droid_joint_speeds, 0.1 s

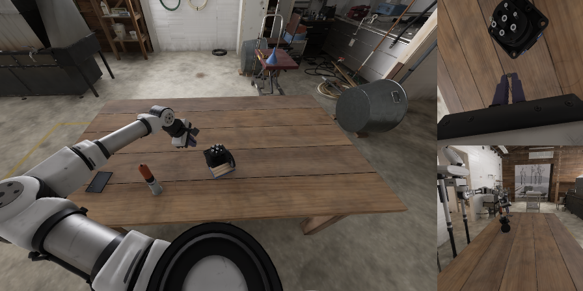R joints -75 96 96 110 78 58 -110, 739 88 946, 26 -35 -90, -94 13 -33, 8. Torso joints 683. Base. Camera 248 -4 1472, 67 -3 -75, -5 -100 0

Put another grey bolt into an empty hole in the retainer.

[-0.01, -0.20, -0.16, 0.04, -0.33, 0.08, 0.47, 1.00, 0.000, 0.000, 0.000, 0.00]
